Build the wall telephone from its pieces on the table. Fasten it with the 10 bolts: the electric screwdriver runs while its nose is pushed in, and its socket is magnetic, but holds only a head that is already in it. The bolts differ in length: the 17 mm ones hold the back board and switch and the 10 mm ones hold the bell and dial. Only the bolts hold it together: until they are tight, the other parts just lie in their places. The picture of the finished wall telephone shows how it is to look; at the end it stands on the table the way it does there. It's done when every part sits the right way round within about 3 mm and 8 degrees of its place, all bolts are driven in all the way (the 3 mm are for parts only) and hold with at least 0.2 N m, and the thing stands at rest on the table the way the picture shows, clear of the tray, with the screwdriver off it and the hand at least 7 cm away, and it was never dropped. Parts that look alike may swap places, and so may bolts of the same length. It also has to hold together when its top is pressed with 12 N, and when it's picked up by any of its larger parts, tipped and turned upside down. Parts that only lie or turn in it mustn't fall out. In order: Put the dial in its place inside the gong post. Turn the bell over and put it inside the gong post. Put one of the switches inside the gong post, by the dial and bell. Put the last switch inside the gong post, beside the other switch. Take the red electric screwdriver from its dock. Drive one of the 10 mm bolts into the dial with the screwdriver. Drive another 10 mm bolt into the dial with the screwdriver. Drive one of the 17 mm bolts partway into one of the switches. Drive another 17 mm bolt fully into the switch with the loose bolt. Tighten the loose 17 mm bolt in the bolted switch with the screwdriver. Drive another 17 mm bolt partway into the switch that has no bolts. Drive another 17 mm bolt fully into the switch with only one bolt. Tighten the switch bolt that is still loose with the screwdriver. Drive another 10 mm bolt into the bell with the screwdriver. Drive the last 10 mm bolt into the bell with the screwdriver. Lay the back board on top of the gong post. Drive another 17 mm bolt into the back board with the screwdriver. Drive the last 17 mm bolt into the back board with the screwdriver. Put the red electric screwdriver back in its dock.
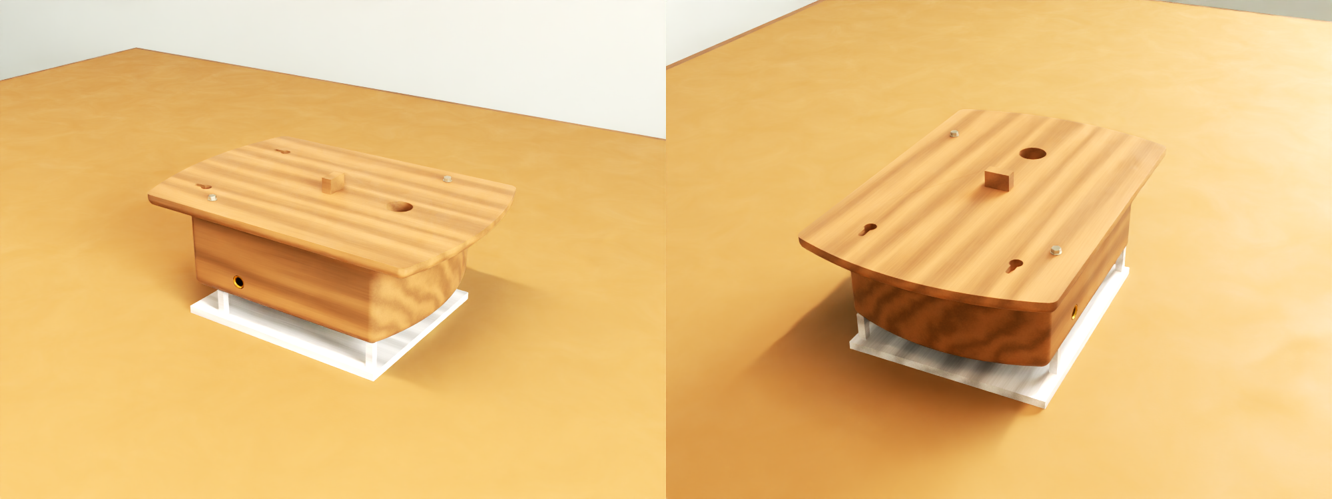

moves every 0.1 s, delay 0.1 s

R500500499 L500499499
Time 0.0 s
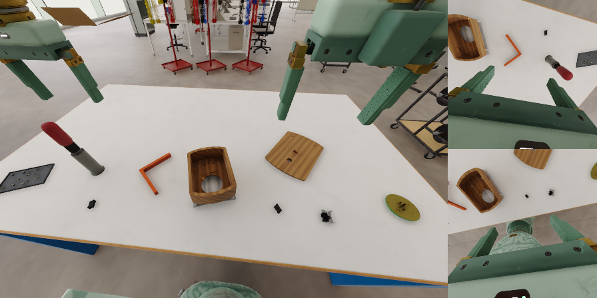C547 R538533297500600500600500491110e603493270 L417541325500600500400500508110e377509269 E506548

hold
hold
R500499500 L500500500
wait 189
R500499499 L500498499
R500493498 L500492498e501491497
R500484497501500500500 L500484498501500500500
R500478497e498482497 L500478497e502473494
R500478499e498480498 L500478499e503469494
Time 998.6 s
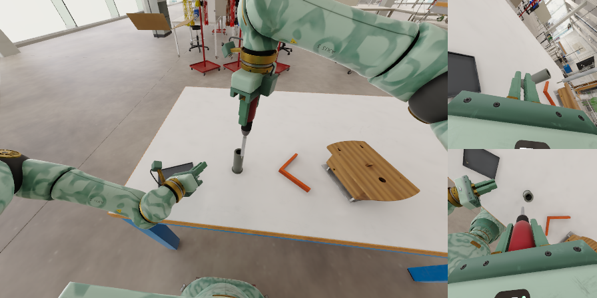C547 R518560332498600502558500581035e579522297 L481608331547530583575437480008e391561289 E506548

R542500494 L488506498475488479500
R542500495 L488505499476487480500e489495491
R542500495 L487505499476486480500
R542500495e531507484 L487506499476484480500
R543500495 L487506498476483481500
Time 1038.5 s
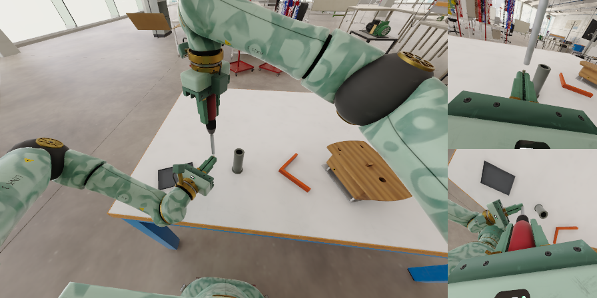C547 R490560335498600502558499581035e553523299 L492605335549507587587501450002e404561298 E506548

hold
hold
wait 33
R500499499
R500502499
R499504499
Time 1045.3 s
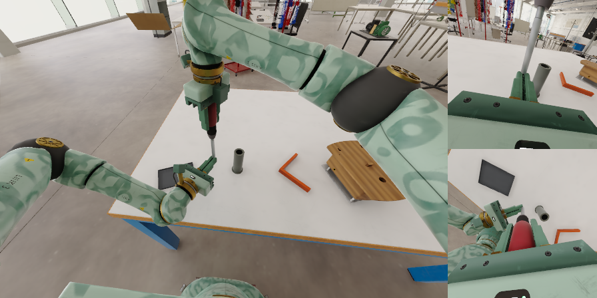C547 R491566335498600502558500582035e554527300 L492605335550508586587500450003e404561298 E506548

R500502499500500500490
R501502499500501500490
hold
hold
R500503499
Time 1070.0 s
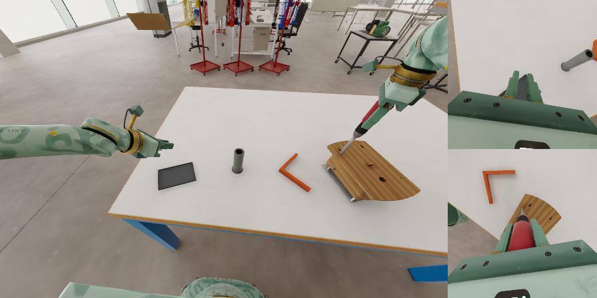C547 R609571343498600502558500581035e620538274 L452595343537571560585500447016e373532273 E506548

hold
hold
hold
hold
hold
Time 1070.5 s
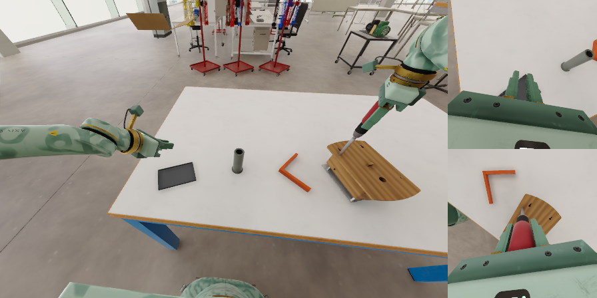C547 R609571343498600502557500582035e620538274 L452595343537571560585500447016e373532273 E506548

hold
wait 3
R500505500
hold
R498503498502500500500
R496501495504500498500
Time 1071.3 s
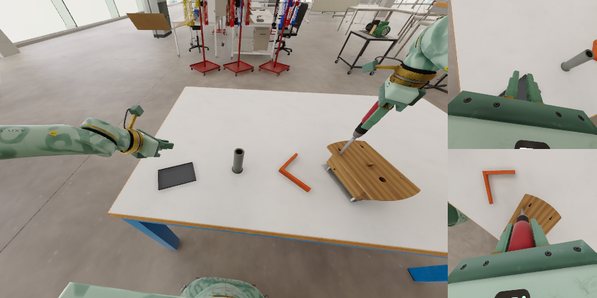C547 R609571343498600502558499581035e621538273 L452595343537571560585500447016e373532273 E506548

R494501492507500497500
R493501489509500495500
R491502487510500494500
R491503486510500494500
R492503487509500495500
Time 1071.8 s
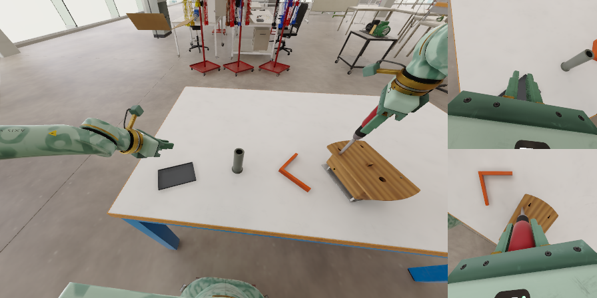C547 R606571338507598516557483580035e627540265 L452595343538571560585500447016e373532273 E506548

R493503489508500496500
R494503492506500496500
R495502494504500498500
R498500496502500499500
R499498498
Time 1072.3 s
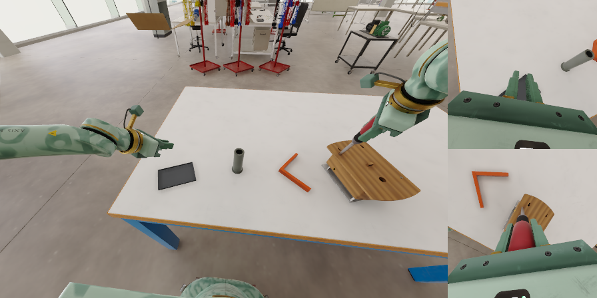C547 R603572332516594531555465576035e631542257 L452595343537571560585500447016e373532273 E506548

R499495499
R499493499
R499493499
hold
hold
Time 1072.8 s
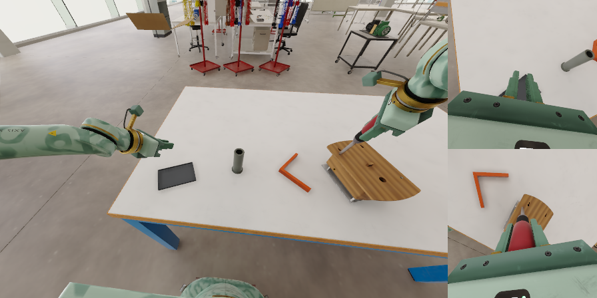C547 R602570332516594531555466576035e631542257 L452595343537571560585500447016e373532273 E506548

hold
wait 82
R498496499
R494490500
R485486501499500501500
R468489503497500502500
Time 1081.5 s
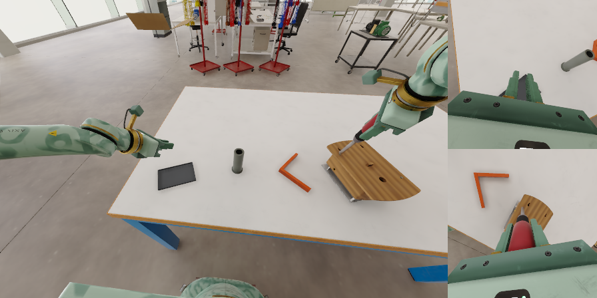C547 R600568333516594530555466576035e629540260 L452595343537571560585500447016e373532273 E506548

R454494506496500503500
R449497507495500503500
R449497506495500503500
R449497505496500503500
R448496505496499503500
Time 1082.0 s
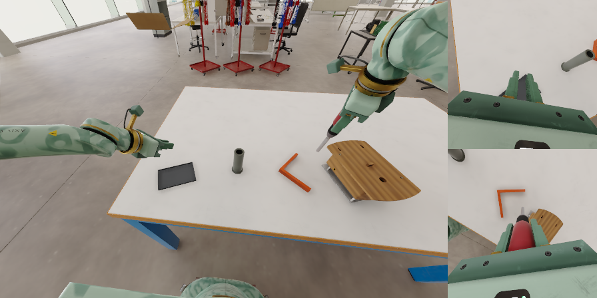C547 R575566336511597522557476579035e617534277 L452595343537571560585500447016e373532273 E506548

R448496506496499504500e468494528
R448497506495500504500 Le500502500
R449497506495500504500
R449497506496500503500
R448496506496500503500
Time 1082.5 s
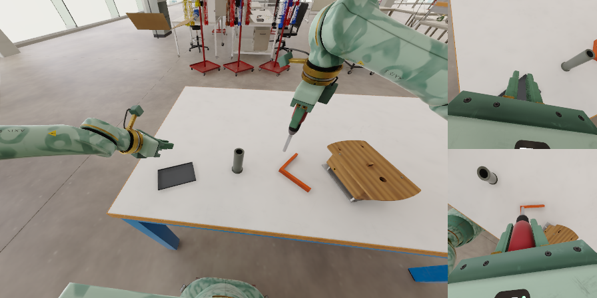C547 R546564339505599512557487581035e597529291 L452595342537571560585500447016e373532272 E506548

R449497505496500504500
R451497505496500504500
R456497505497500503500
R465497503498500502500
R474497502498500502500e476503505
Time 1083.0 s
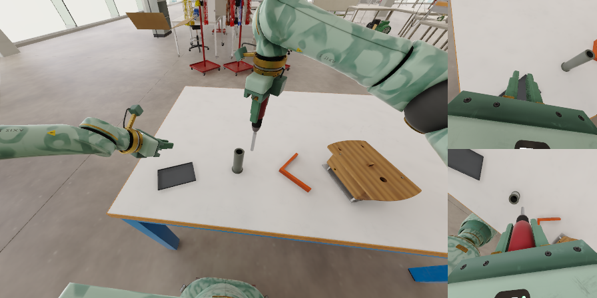C547 R520564342500600504558497581035e576526298 L452595342537571560585500447016e373532272 E506548

R485498501499500502500
R493499501
hold
hold
R500498499
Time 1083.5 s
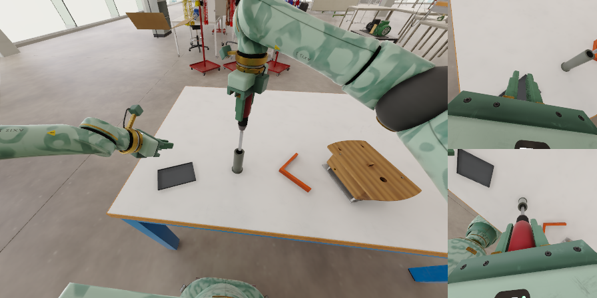C547 R514563342498600502558499581035e571527299 L452595342537571560585500447016e373532272 E506548

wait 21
R500502500
R500507501
R501510500
R501511499
R501514499
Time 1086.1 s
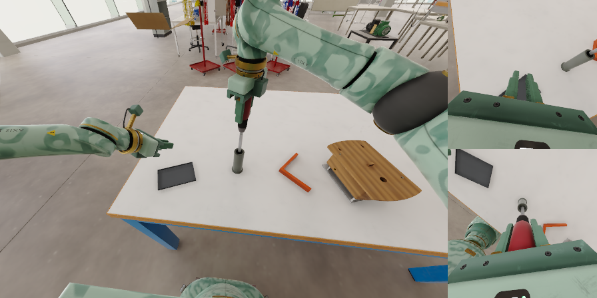C547 R514567343498600502558499581035e572529299 L452595342537571560585500447016e373532272 E506548

R500517499
R500523499
R500528499
R501531499
R501530500500500501500
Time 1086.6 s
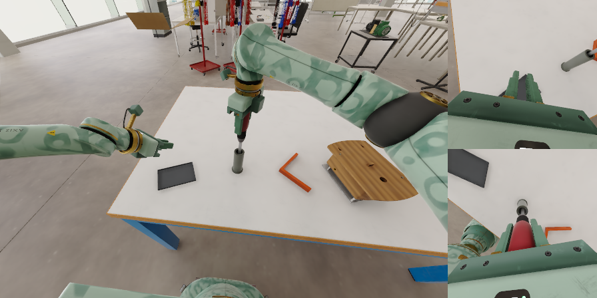C547 R514580343498600502558499581035e573540300 L452595342537571560585500447016e373532272 E506548

R500524500
R500517499
R500511498
R500506499
R500502499
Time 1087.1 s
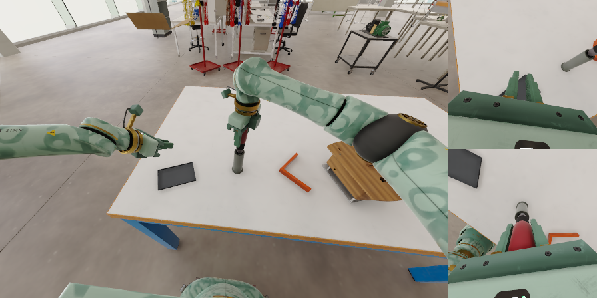C547 R514591343497600502558500581035e574546299 L452595342537571560585500447016e373532272 E506548

hold
hold
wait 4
R500500500
R500501500
R500502500
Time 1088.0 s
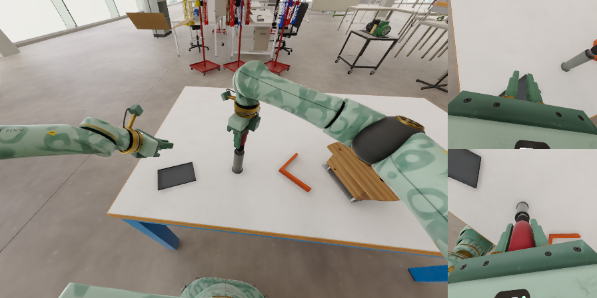C547 R514593343497600502558500581035e574547299 L452595342537571560585500447016e373532272 E506548

R501502500
R500498500
R501497500
hold
hold
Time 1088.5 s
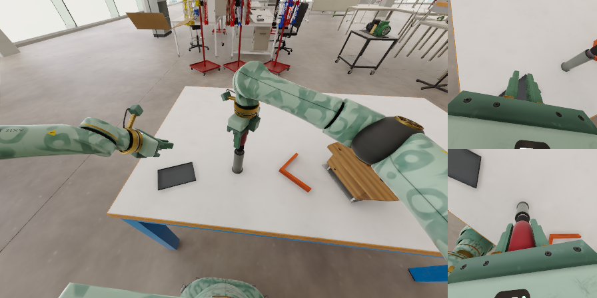C547 R514593343497600502558500581035e574547299 L452595342537571560585500447016e373532272 E506548

hold
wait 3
R501500500500500499523
hold
hold
hold
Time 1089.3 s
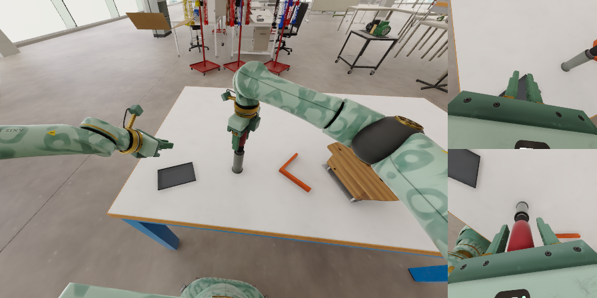C547 R514593343498600502558500581058e574547299 L452595342537571560585500447016e373532273 E506548

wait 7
R500496499
R500488499
R500478499
R499470499
R499466500
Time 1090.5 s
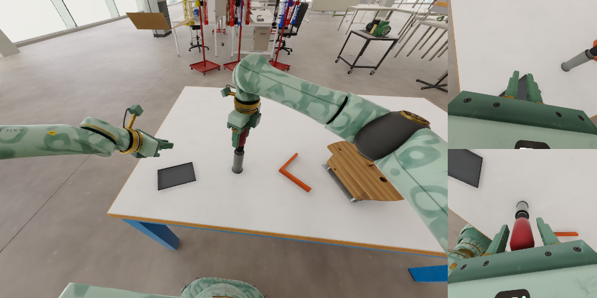C547 R514588343498600502558500581058e574544299 L452595342537571560585500447016e373532272 E506548

R500468499
R500473499
R501479500
R500484500
R500489499
